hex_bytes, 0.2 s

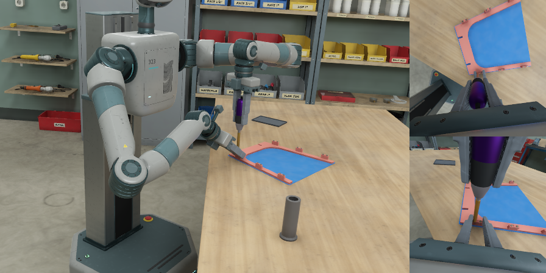R 163 604 1576, 62 61 49, 62 0 -78, 28. L 159 476 1584, 2 100 1, 62 0 -78, 34. Base. Camera 632, 2 33 94, 100 -6 0

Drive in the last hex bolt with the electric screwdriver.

800800800800800800FF7805802804800800800FFF800800800
